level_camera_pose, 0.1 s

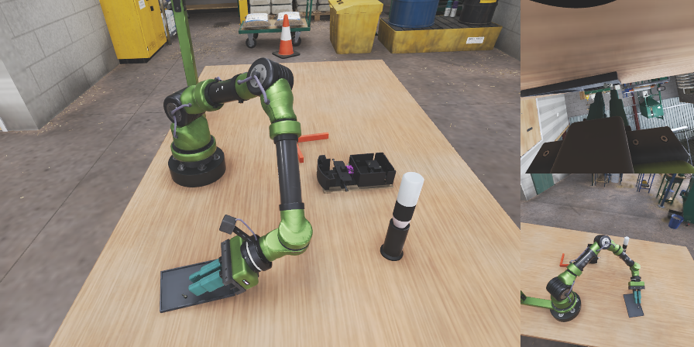R -152 547 376, -88 47 -12, 13 0 -99, 13. Camera 579, -3 60 80, 100 5 0
R462637344412547488513500401013

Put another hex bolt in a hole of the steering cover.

R463638344413547485517500401013
